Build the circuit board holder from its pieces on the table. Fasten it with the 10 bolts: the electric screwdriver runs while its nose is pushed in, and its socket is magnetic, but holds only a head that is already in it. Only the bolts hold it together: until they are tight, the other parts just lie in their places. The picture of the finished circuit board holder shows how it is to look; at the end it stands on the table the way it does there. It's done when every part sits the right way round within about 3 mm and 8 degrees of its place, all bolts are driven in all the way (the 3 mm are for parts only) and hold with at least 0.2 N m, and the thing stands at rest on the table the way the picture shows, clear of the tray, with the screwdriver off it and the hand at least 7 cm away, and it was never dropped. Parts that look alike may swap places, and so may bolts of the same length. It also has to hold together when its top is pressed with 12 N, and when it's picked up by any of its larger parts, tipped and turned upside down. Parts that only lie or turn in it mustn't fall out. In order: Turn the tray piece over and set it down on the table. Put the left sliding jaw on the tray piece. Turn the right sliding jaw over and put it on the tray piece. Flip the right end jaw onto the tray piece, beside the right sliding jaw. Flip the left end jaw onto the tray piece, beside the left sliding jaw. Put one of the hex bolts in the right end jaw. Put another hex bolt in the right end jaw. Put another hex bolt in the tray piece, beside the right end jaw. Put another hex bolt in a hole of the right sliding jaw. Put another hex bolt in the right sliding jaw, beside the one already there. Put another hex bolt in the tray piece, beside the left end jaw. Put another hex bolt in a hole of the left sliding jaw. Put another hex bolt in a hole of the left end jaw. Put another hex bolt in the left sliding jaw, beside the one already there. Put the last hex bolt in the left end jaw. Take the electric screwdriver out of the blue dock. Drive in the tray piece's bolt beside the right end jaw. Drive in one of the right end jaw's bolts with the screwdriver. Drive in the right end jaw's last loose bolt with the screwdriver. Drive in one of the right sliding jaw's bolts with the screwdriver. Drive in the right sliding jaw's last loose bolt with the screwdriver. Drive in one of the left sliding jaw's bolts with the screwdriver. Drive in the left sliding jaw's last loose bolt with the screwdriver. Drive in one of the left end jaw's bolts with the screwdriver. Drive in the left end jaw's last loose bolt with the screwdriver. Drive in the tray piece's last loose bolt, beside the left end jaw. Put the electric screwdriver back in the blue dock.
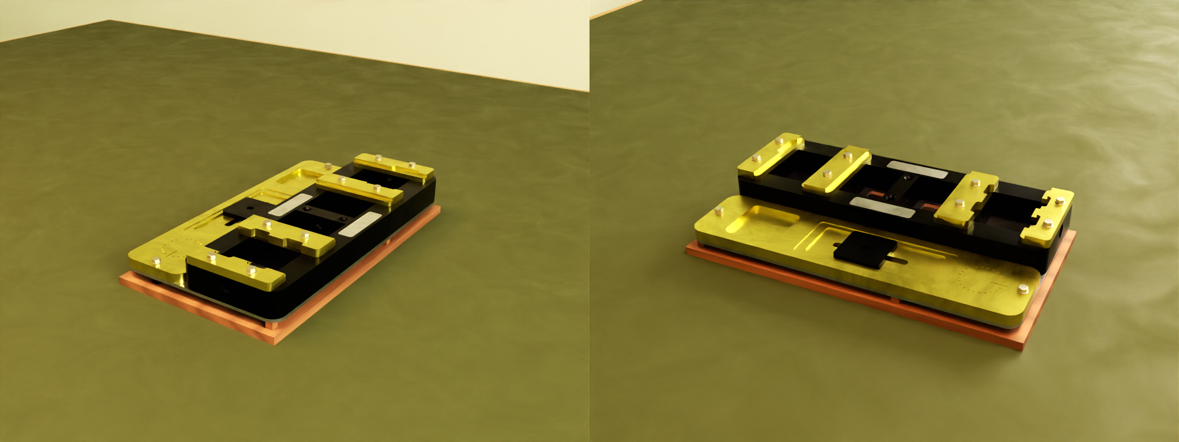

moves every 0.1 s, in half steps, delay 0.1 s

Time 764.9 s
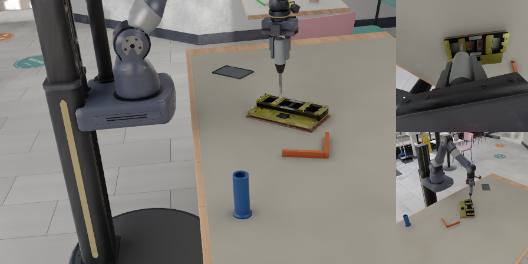C526 R555644669500600500589500455038e486537656

hold
hold
hold
hold
hold
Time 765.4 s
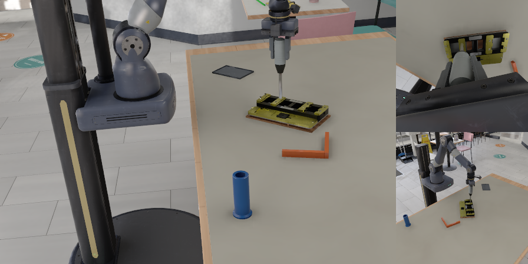C526 R555644669500600500589500455038e486537656

hold
R499508497
hold
hold
hold
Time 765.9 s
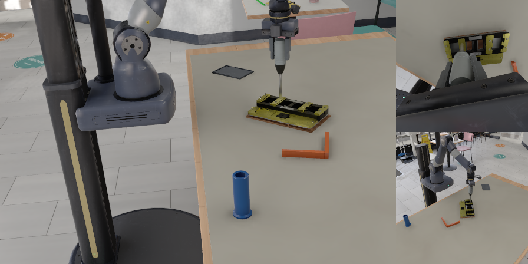C526 R555644669500600500589500455038e487537656

hold
hold
R496508498
hold
hold
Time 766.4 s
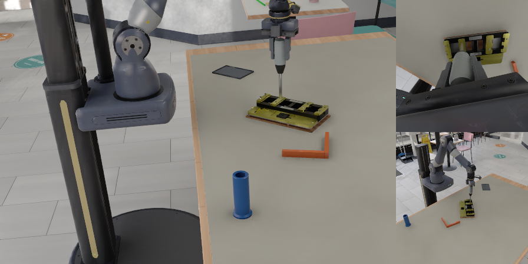C526 R555644669500600500589500455038e486537656

hold
hold
hold
hold
hold
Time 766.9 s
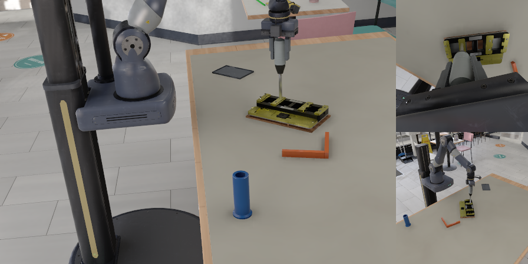C526 R555644669500600500589500455038e486537656

hold
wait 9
R498500499
R498490499
R496474500
R494454504
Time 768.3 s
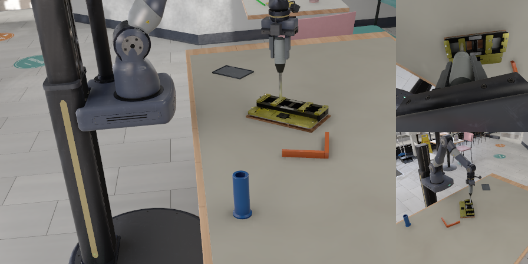C526 R555642669500600500589500455038e485536656

R478448520
R458466542
R451486547
R457500541
R472510524
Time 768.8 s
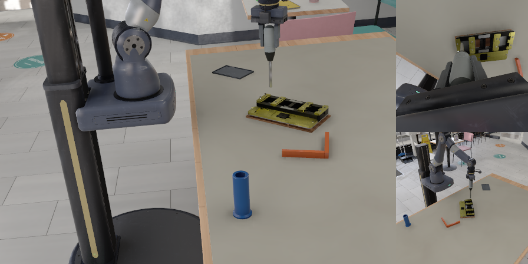C526 R545635678500600499589499455038e476531658

R486516511
R495514504
R497510501
hold
R499498497
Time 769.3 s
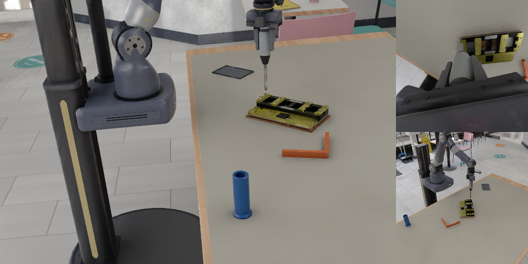C526 R544639680500600500589500455038e477532659

hold
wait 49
R497498496
R496498494
R496498491
R494500490
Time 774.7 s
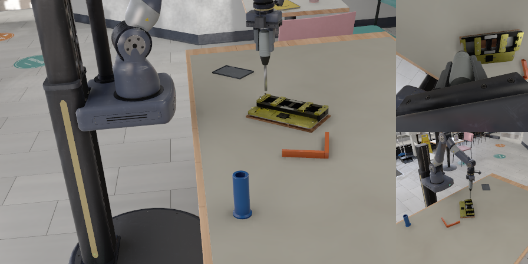C526 R543639679500600500589500455038e477532659

R495500493
R496500495
R497500496
R497500496
R498500499
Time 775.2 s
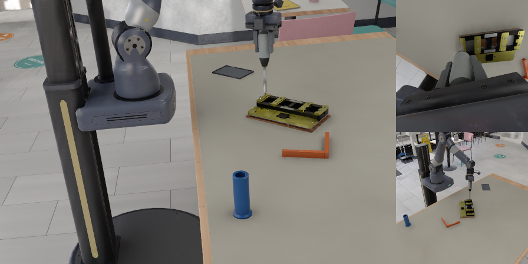C526 R543640678500600500589500455038e477532659

R498500499
R498500499
hold
R498498499
R498500499
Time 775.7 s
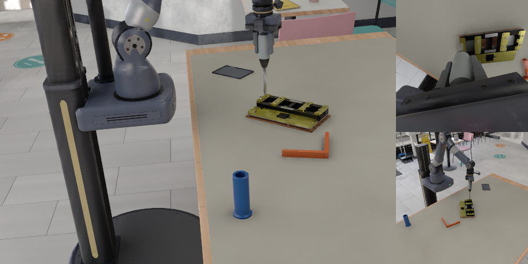C526 R543641678500600500589500455038e477532659

R498502499
R498502499
R498506499
R498510499
R499510497
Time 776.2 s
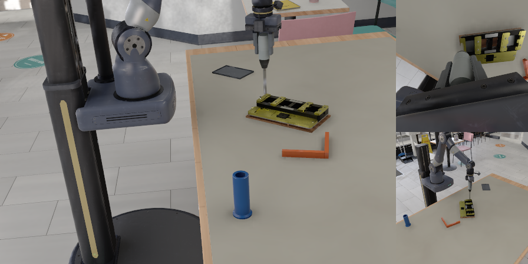C526 R543642678500600500589500455038e478532659

R499512497
hold
hold
hold
hold
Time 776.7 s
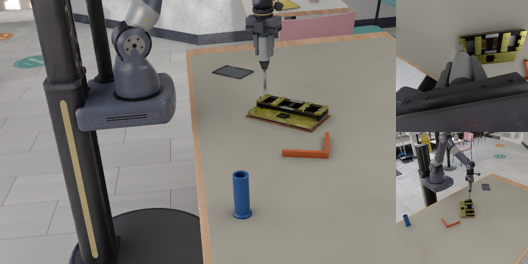C526 R543643678500600500589500455038e478532659

hold
R498506499
hold
hold
R498508499
